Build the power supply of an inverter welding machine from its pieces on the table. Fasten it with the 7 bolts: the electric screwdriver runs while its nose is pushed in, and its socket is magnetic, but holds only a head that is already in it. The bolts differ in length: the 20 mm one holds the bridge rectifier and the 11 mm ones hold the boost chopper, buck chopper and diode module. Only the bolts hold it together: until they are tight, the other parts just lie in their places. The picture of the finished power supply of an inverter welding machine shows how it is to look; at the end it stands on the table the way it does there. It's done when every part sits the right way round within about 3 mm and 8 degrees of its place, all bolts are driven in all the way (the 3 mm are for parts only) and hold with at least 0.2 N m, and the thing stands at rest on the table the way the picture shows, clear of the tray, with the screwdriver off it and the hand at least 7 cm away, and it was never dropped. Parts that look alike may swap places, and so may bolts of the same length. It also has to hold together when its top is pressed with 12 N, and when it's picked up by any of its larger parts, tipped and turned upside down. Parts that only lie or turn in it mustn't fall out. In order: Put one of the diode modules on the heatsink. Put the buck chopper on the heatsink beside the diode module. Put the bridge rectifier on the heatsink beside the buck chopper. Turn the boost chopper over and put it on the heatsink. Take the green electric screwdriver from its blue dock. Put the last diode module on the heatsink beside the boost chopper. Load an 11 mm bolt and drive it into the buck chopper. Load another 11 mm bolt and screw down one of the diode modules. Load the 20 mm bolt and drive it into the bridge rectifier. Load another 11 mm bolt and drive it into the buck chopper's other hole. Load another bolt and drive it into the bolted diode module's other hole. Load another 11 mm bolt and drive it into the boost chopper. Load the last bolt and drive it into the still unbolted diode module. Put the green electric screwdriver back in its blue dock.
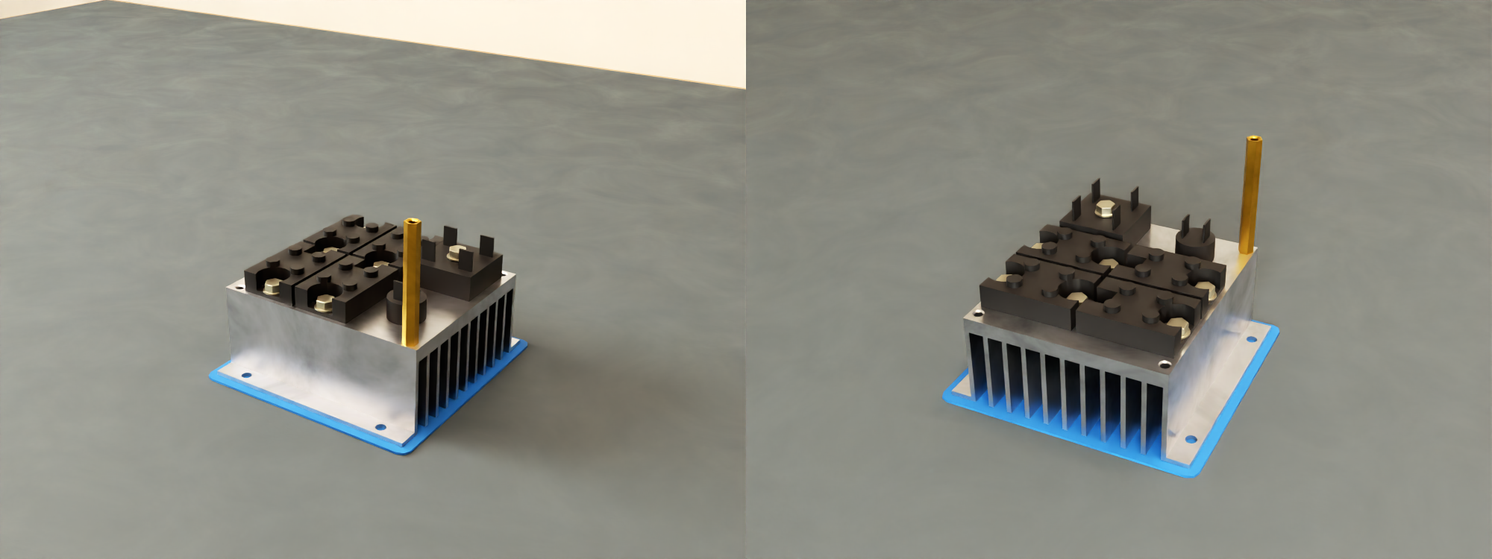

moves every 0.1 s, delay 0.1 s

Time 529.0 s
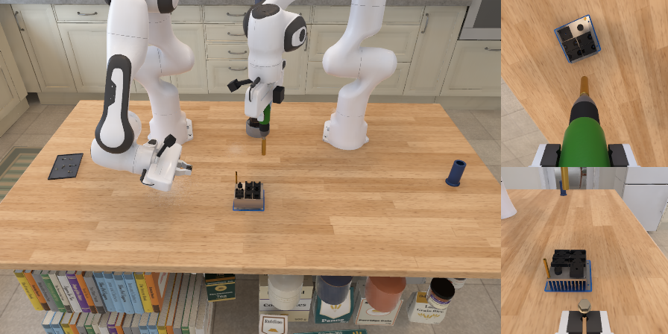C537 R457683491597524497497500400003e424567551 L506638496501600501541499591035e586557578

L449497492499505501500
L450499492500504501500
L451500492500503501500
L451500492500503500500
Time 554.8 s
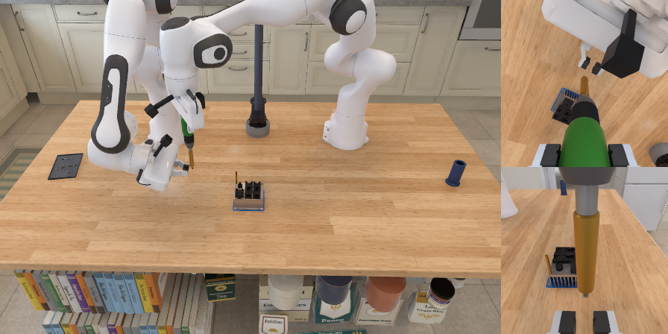C537 R453683491597524497497500400013e423567551 L459644490500600500456500590035e563576548

R462505516504501501495e491501498 L539517498
R456508521506501502500 L543519499
R455509524507501503500 L543519500
R456510524507502504500 L544519500
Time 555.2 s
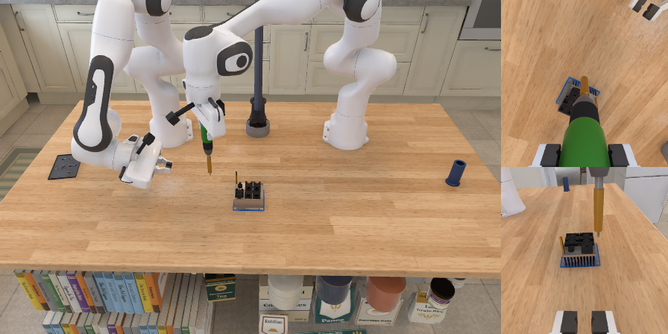C537 R435685499596526497495508400011e417568550 L476652490500600500456500590035e574567554

R458510523506502505500 L544520498
R457510523506501507500 L541522498
R456510524507501508500 L535523499
R455510523506502509500 L528522501
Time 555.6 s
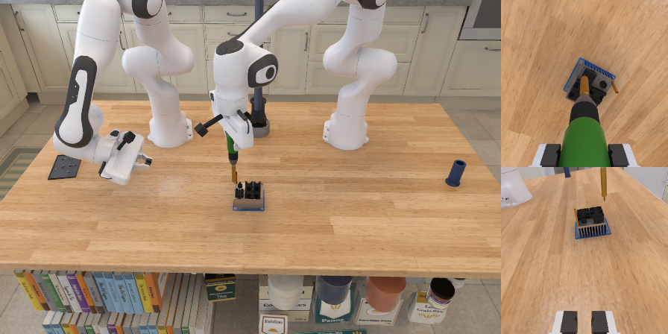C537 R417689509594534497491516402011e412568551 L493661489500600500456500590035e580563559

R455510524506502510500 L521518502
R454511524506502511500e494500502 L511514502
R455512525505502512500 L504509501
R455512525505502514500
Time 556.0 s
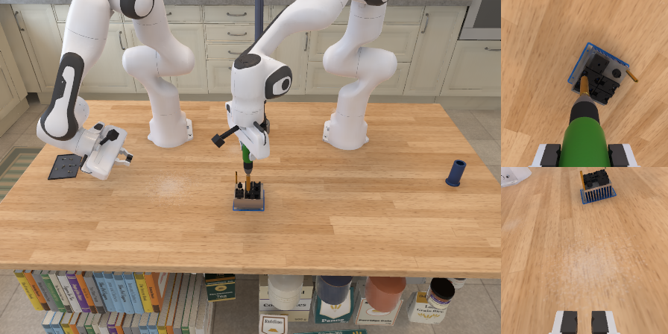C537 R398694519588548497484523404011e408568552 L501669489500600500456500590035e581563559

R456511524505502515500 L500500500
R456510523504502516500
R455509523504502517500
R455509524503503519500e500496507
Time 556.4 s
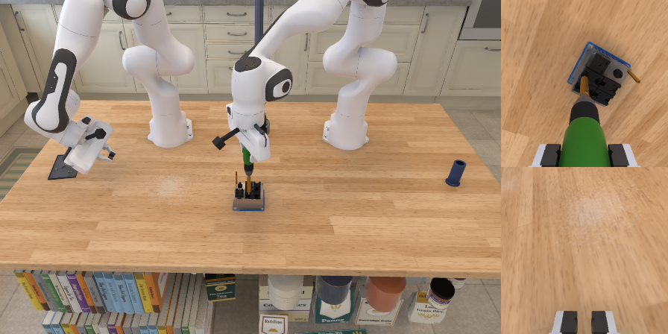C537 R379698530576565497476524406011e406566555 L501669490500600500456500590035e581563559

R455510525503503520500
R454511527503502521500
R453511526503502522500
R453512524502502523500
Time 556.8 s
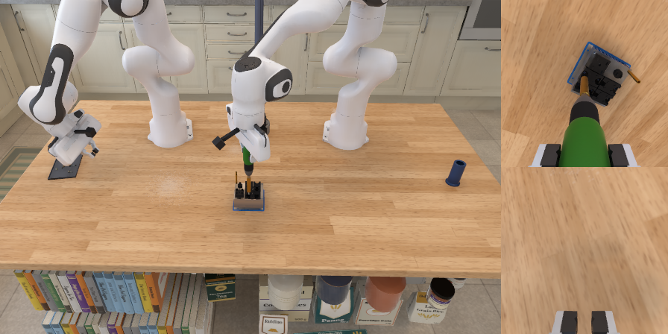C537 R360702541555584498465520408011e406566556 L501669490500600500456500590035e581563559

R453512522502502524500
R454512521502502526500
R457511520502501526500
R463513518501501523500
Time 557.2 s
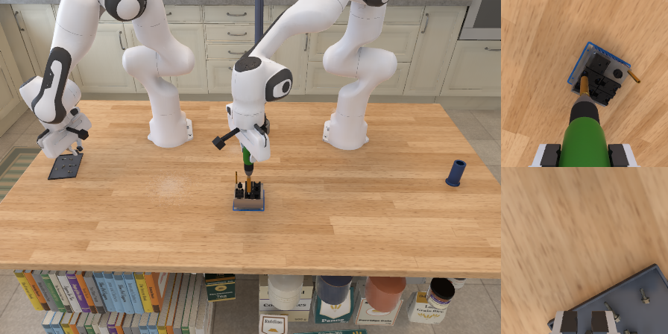C537 R340707551523597499457509410011e404568552 L501669490500600500456500590035e581563559

R471514515501501518500
R482513511501500512500
R491510506501500507500
R497506503
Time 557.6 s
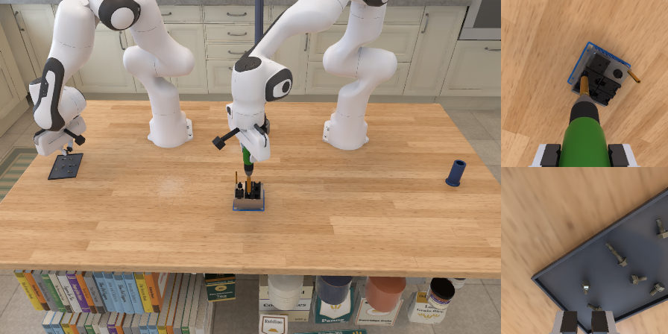C537 R330712557502600500456500410011e399573548 L501669490500600500456500590035e581563559

R499502500500500501500
hold
hold
hold
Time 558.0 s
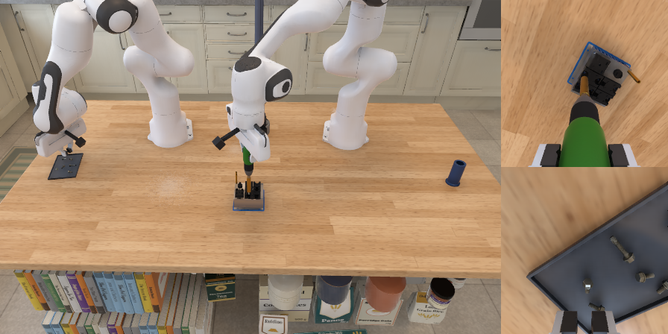C537 R329713557500600500455500411011e399573547 L501669490500600500456500590035e581563559

hold
hold
hold
hold
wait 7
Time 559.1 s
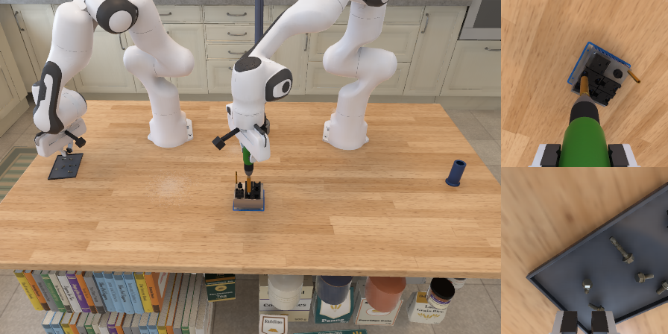C537 R329713557500600500455500411011e399573547 L501669490500600500456500590035e581563559

hold
hold
hold
hold
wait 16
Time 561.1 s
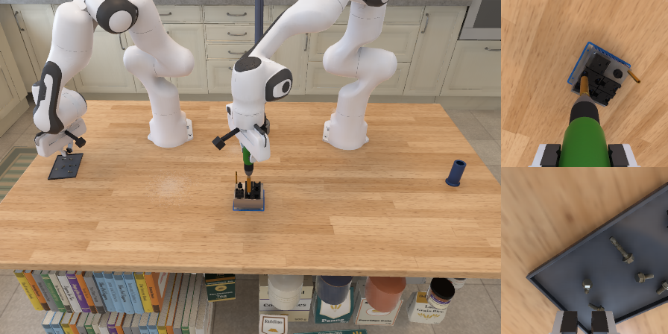C537 R329713557500600500455500411011e399573547 L501669490500600500456500590035e581563559

hold
hold
hold
hold
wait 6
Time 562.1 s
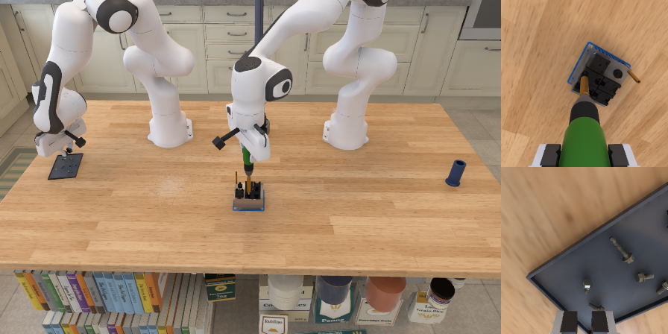C537 R329713557500600500455500411011e399573547 L501669490500600500456500590035e581563559

hold
hold
hold
hold
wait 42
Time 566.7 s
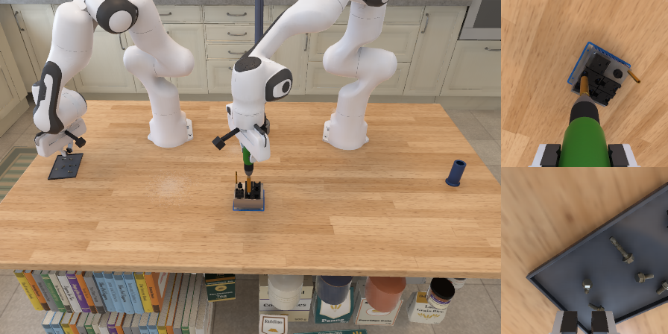C537 R329713557500600500455500411011e399573547 L501669490500600500456500590035e581563559

hold
hold
hold
hold
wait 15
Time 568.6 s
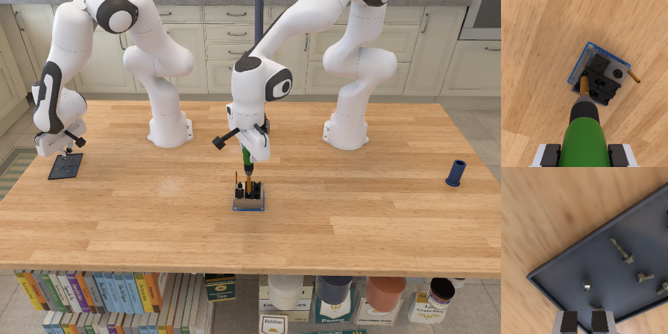C537 R329713557500600500455500411011e399573547 L501669490500600500456500590035e581563559

hold
hold
hold
hold
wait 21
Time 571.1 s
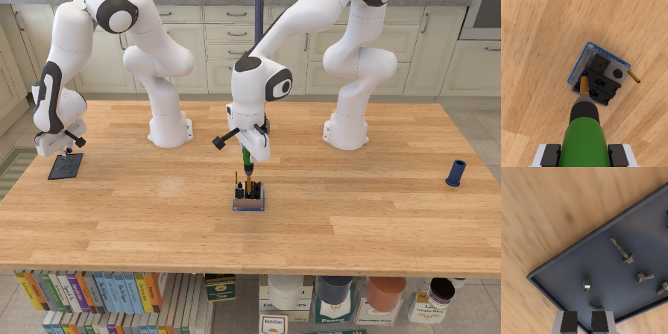C537 R329713557500600500455500411011e399573547 L501669490500600500456500590035e581563559

hold
hold
hold
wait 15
R500502500500498500500 L500500500
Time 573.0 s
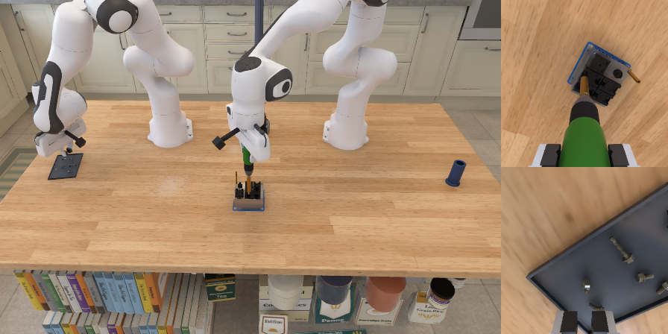C537 R329713557500600500455500411011e399573547 L501669490500600500456500590035e581563559

R500505500500495500500 L500502500
R499508500500494500500 L499504499
R498510500500494500500 L499506499
R499510500500494500500 L499506500
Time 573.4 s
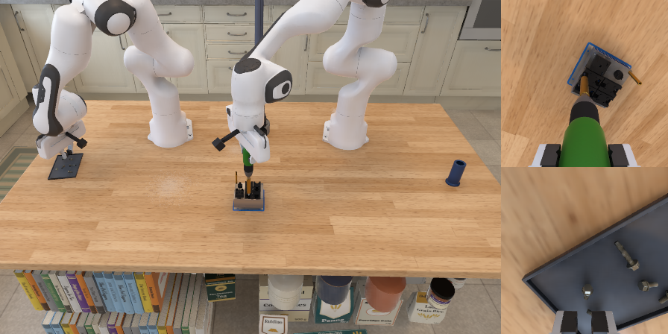C537 R329716557500600500462500408011e397574546 L501671489500600500455500590035e580563558

R499509500500496500500 L499506500
R499506500 L499504500500501500500
R500503500e500504495 L500502500
R500501499 L500500501
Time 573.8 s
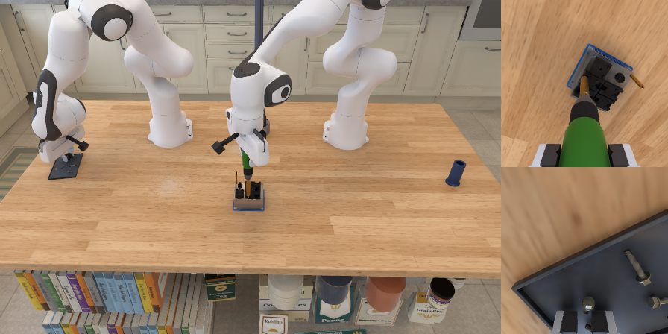C537 R329719557500600500466500406011e395578543 L500673489500600500456500590035e580564556

hold
hold
hold
hold
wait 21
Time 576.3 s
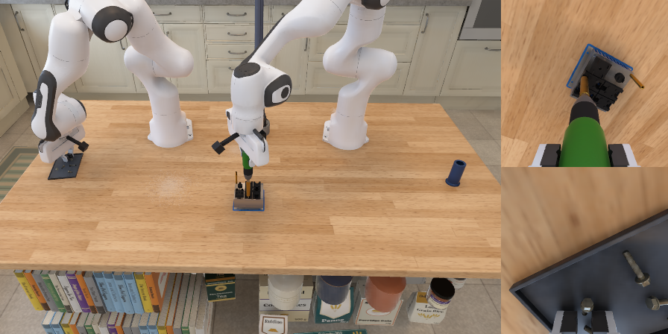C537 R329719557500600500466500406011e395578543 L500673489500600500456500590035e580564557

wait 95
L500500500
L500502499
R499501500 L500504499
R500501500 L500504499
L500504500
L500505500
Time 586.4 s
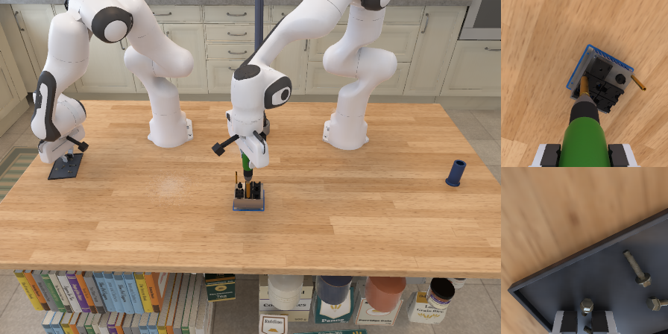C537 R329719557500600500466500406011e395578543 L500675489500600500456500590035e579565556

L500505500
L500505500
hold
L501505500
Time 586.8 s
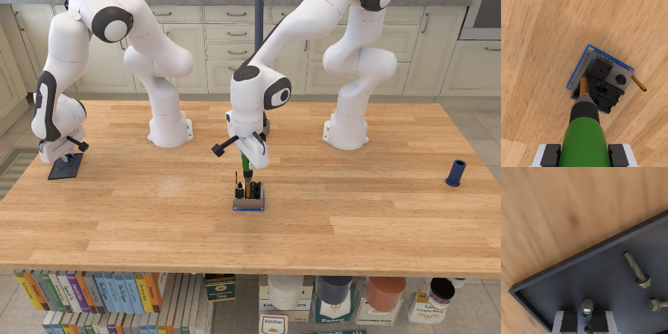C537 R329719557500600500466500406011e395578543 L500675489501600501456500590035e579565555

L501505501
hold
L500504501
hold
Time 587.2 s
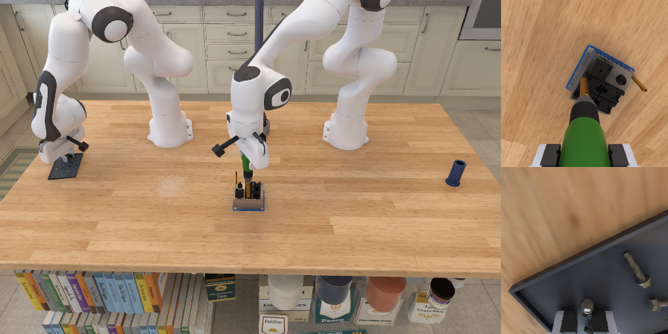C537 R329719557500600500466500406011e395578543 L500676489500600500456500590035e579565555

hold
L501505501
hold
hold
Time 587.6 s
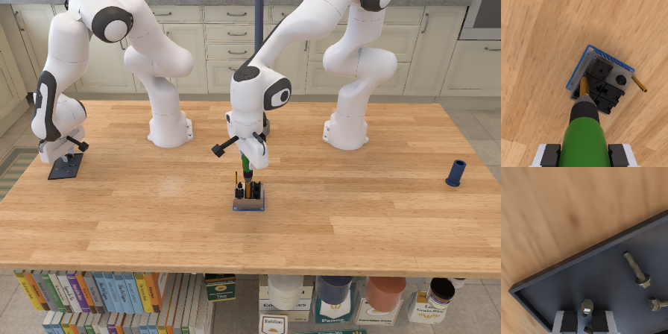C537 R329719557500600500466500406011e395578543 L500676489500600500456500590035e579565555

L500504501
hold
L500505501
L501505501
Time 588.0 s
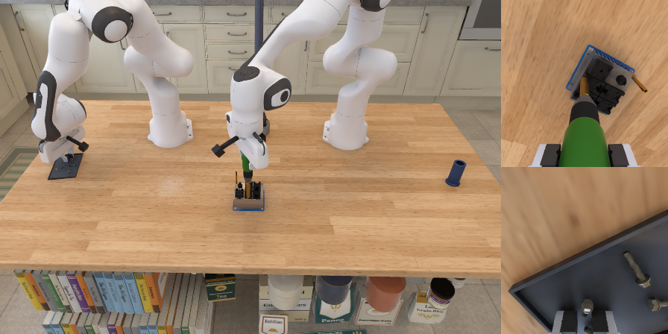C537 R329719557500600500466500406011e395578543 L500676489501600500456500590035e579565555

L501505501
hold
hold
hold
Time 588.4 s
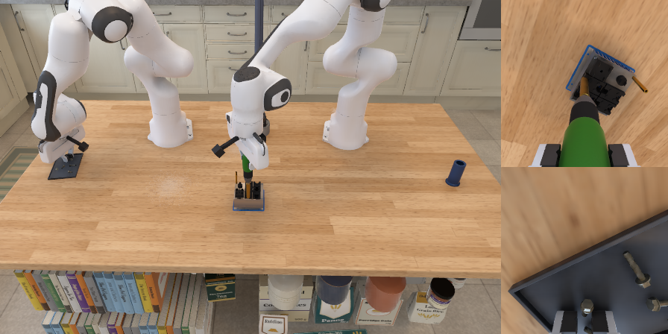C537 R329719557500600500466500406011e395578543 L500676489500600500456500590035e579565555

hold
hold
L501505500
hold
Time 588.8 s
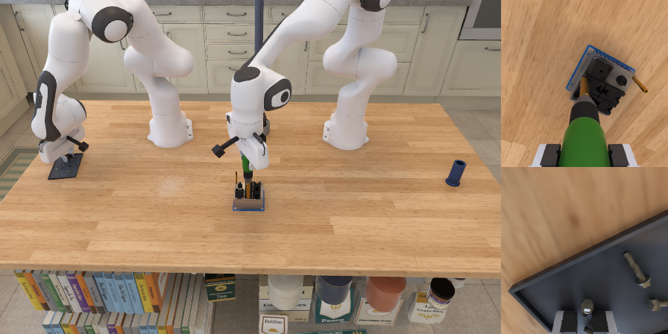C537 R329719557500600500466500406011e395578543 L500676489500600500456500590035e579565555

hold
hold
hold
hold
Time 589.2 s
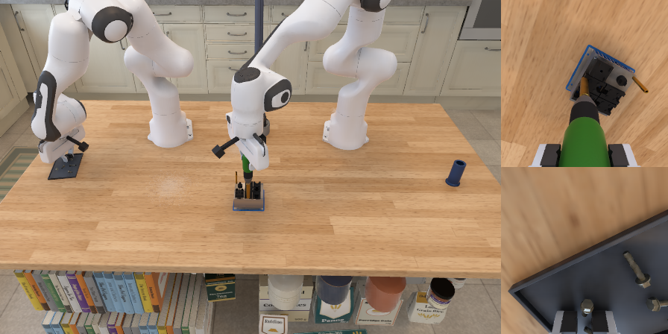C537 R329719557500600500466500406011e395578543 L500676489500600500456500590035e579565555

L501503501500501500500
hold
L501504501
hold
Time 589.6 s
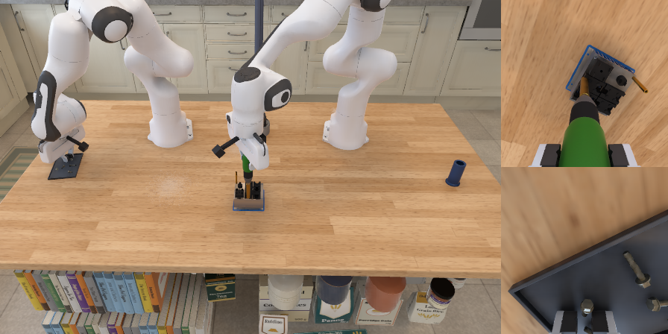C537 R329719557500600500466500406011e395578543 L500676489500600500456500590035e579565555

hold
hold
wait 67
R500500500500499500490
L501500501
